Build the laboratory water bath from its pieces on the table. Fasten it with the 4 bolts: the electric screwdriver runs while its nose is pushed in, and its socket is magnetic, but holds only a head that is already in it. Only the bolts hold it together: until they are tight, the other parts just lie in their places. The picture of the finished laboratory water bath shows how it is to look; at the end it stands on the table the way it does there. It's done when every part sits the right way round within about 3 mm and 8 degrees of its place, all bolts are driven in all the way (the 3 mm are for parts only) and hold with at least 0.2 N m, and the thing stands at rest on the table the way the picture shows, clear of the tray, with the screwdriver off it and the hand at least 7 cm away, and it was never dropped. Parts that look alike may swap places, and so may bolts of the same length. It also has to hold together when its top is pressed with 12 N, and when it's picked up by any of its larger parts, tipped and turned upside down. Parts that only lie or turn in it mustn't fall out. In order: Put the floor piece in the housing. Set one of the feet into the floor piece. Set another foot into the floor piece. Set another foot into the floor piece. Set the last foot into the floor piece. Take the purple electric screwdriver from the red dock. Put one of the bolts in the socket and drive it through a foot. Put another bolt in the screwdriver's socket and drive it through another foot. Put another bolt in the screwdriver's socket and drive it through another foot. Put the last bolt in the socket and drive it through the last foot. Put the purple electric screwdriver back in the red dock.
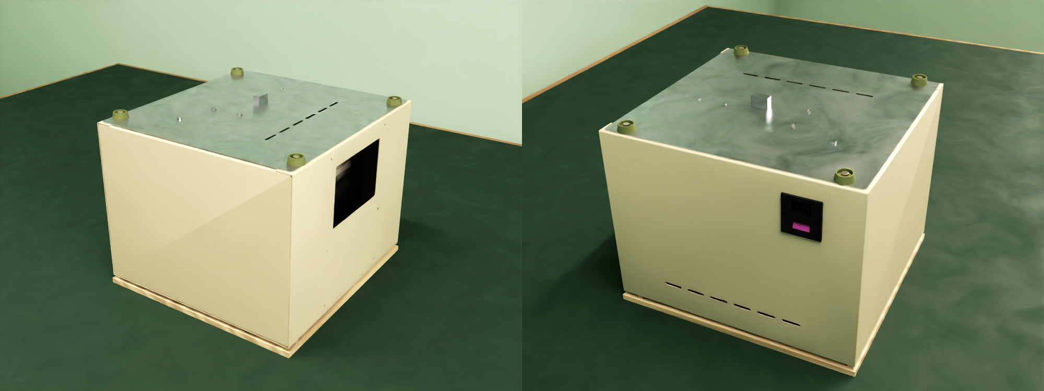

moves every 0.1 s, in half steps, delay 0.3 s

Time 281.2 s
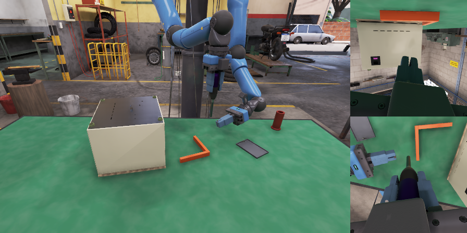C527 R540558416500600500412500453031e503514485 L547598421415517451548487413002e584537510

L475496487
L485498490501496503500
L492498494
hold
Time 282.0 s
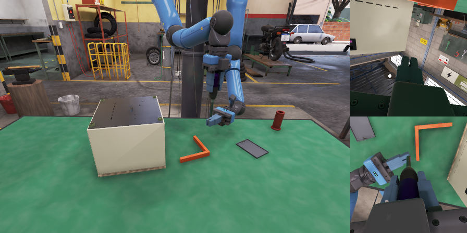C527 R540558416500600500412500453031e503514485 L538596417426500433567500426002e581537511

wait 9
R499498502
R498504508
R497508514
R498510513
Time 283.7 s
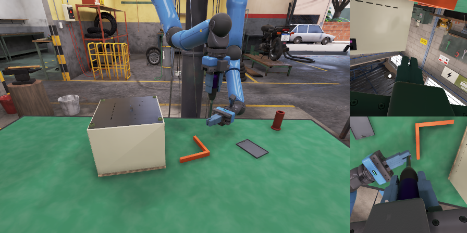C527 R540561418500600500412500453031e502516487 L538596417426500433567500426002e581537511

R496508498
R496510500
R496510500 L500496500497500501509
hold
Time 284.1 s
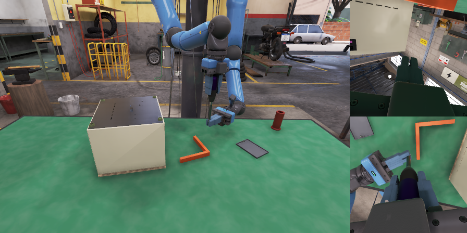C527 R539563418500600500412500453031e502516487 L538596417426501433567500426003e581537511

R499502502 L500496500
R502492501
R502486501 L500496500500500500500
hold
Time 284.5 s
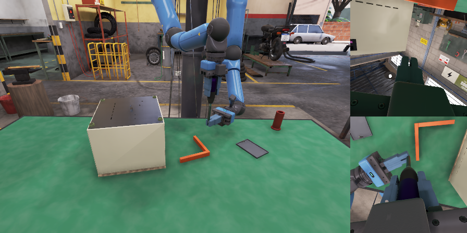C527 R539564417500600500412500453031e502516488 L538596417426500433567499426003e581537511

R500496500
R500500500
R499504502
R499506502
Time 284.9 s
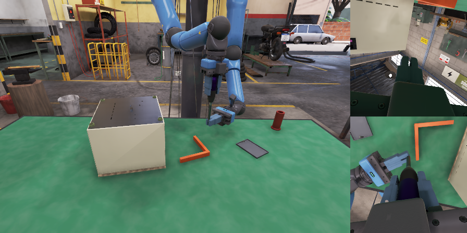C527 R539562418500600500412500453031e502516487 L538595417426500433567499426003e581537511

R499508502
R498506499
R498506499
R499506502
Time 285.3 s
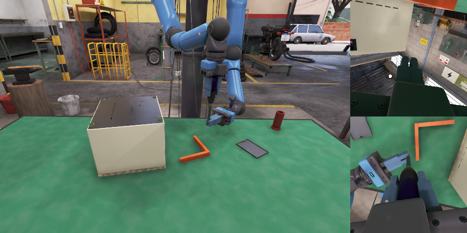C527 R539564417500600500412500453031e502516487 L538596417426501433567499426003e581537511

R501504503
R500504504
R496504503
hold
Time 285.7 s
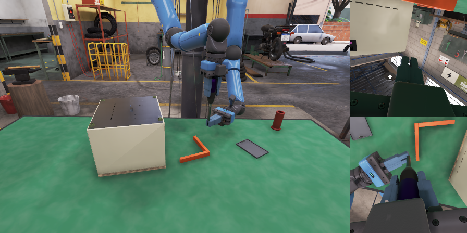C527 R539564417500600500412500453031e502516487 L538596417426501433567499426003e581537511

R496504498
R501504498
R504504502
R502504505
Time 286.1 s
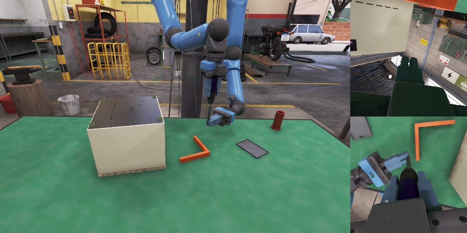C527 R539564417500600500412500453031e501516488 L538596417426501433567499426003e581537511

R499504506
R495504504
R493502501
R496500498
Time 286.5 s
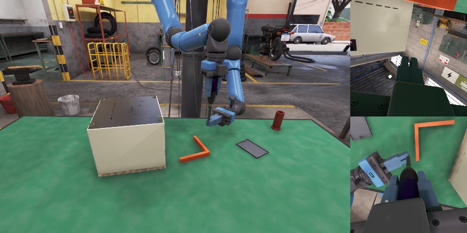C527 R539564417500600500412500453031e502516487 L538596417426501433567499426003e581537511

R501498498
R503498499
hold
hold
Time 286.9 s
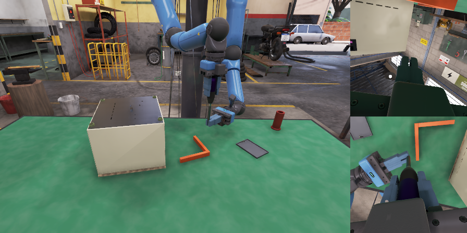C527 R539563417500600500412500453031e501516487 L538596417426501433567499426003e581537511

hold
hold
L501500503500500500514
L501500503500500500509
hold
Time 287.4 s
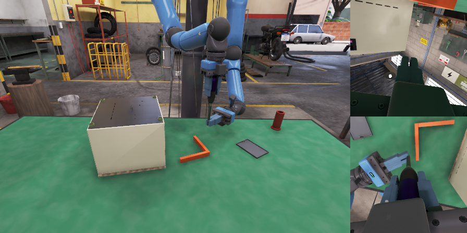C527 R539563417500600500412500453031e502516487 L538596417426500433567499426003e581537511

hold
hold
hold
L501500503
L504502505
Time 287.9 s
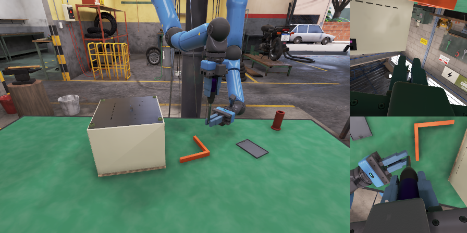C527 R539564417500600500412500453031e502516487 L538596417426501433567499426012e581537512

L510504507
L512506511
L512508513
L511506510
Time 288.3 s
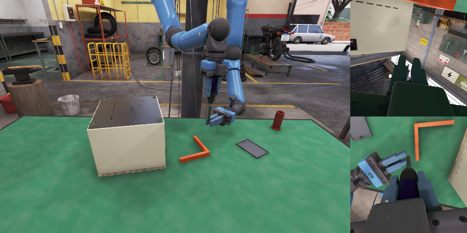C527 R539564417500600500412500453031e502516487 L540596418426501433567499426012e581537512

L507504508
L503502504
hold
hold
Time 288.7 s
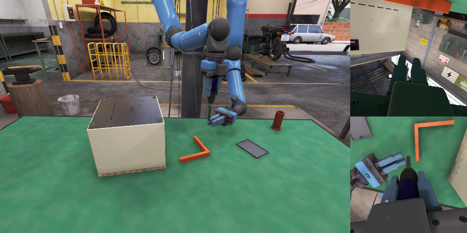C527 R539564417500600500412500453031e502516487 L542598420426501433567499426012e581537512

hold
hold
hold
hold
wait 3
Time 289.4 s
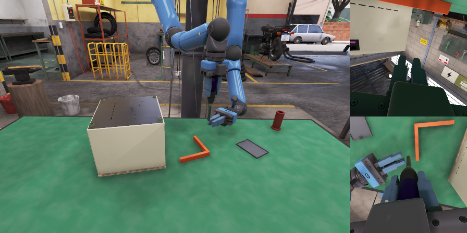C527 R539564417500600500412500453031e502516487 L542598420426501433567499426012e582537512

hold
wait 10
R499496502 L501500503498502499500
R498490499 L506500505497504496500
R494482495500504500500 L512500508496510491504
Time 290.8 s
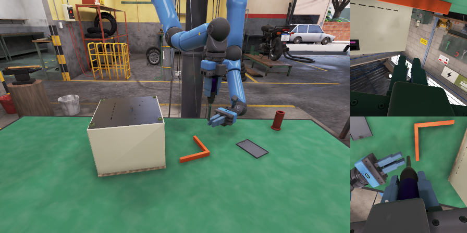C527 R539564417500600500412500453031e502516487 L542598420426501433567499426012e582537512

R485470490500510500500 L516502513489520481500
R475460483500514500500 L519504512484528469500
R465454476500520500500 L520508510480538460500
R455452470500526500500 L520512510479546453500
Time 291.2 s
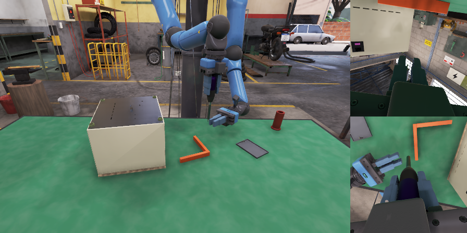C527 R537560416500600500410500456031e501515486 L544598422420504439560490421012e583537511

R447454467500528500500 L524512506476548450500
R445462463500528500500 L527514505476546450500
R444468460500526500500 L529514506479546449500
R445470458500522500500 L529514504480544447500
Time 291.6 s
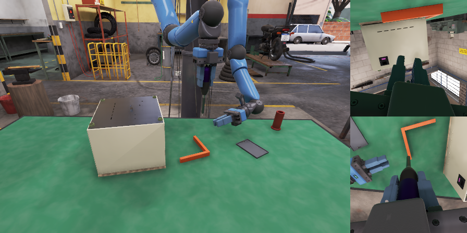C527 R529551410500600500404500471031e499513482 L549600424410522461530465411016e585536506

R446472457500520500500 L533516501481544445500
R443474458500516500500 L537514498483542446500
R441476457500514500500 L539514498484540447500
R441478457500512500500 L544516498485538445500
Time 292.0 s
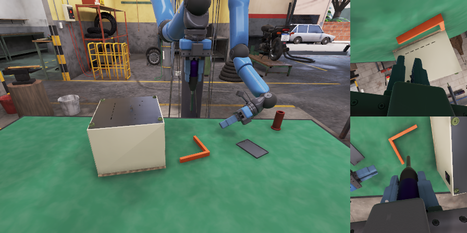C527 R517544401500600500401500489031e494509476 L556604424416552486482448417016e587535501

R442478455499510502500 L548514498488536444500
R443480458497508501500 L552512495488534444500
R447484459498508499500 L556512492489532443500
R455488466500508500500 L556512492492528444500
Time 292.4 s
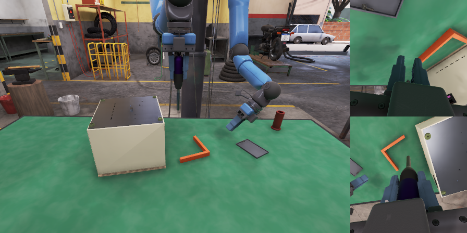C527 R502539390500600501400500501031e488499466 L567608423447585500434459437016e585534498

R464492473 L554510491492522449500
R477498484500502500500 L547508492493518456500
R490502493 L533504497497512471500
R498502499 L521502499499506484500
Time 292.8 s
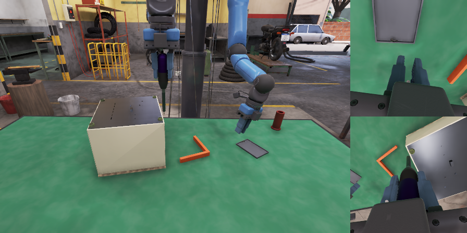C527 R492537382500600501400500506031e483491461 L579610421486599501411488457016e582534498

R500498500 L509502500499502493500
L502500501
hold
hold
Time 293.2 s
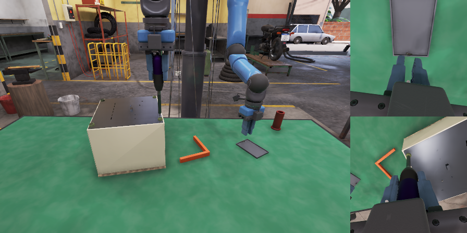C527 R490538381500600501400500506031e482490460 L584611420501600500407500462016e581534498

hold
hold
hold
hold
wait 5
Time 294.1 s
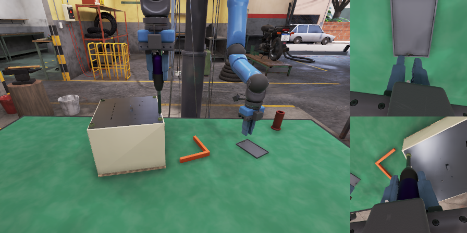C527 R490538381500600501400500506031e482490460 L584611420501600500407501462016e581534498

hold
R500502504
R500508509
R500510509
R500506504
R499502502
hold
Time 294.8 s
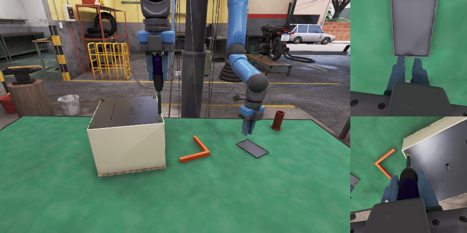C527 R490539382500600501400500506031e482491461 L584611420501600500407500462016e581534498

hold
R502498501
hold
hold
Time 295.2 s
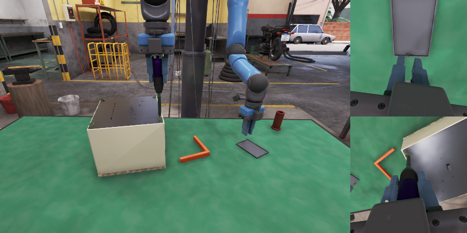C527 R490541382500600501400500506031e482492461 L584611420501600500407500462016e581534498

hold
R502500501
R502502501
R502506501
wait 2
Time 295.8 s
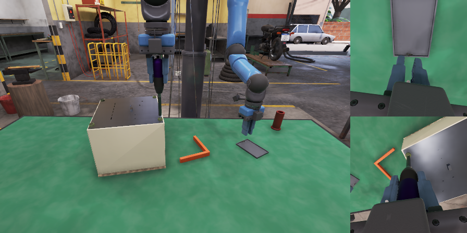C527 R491541382500600501400500506031e482492461 L584611420501600500407500462016e581534498

hold
hold
hold
hold
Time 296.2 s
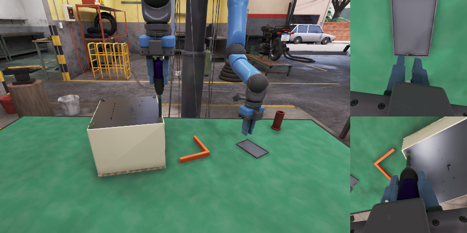C527 R491542382500600501400500506031e482492461 L584611420501600500407500462016e581534498

hold
R500496504
R498498504
R499502502
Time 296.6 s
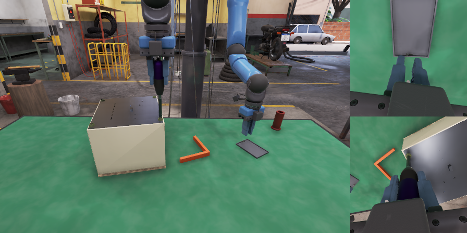C527 R491542382500600501400500506031e482492461 L584611420501600500407500462016e581534498

R499504502
R501504503
hold
hold
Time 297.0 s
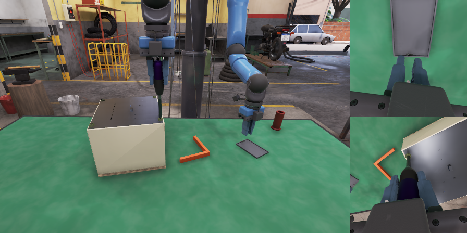C527 R491543383500600501400500506031e482493462 L584611420501600500407500462016e581534498

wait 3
R499500502
R499508502
R499514502
R501518503
R501518503
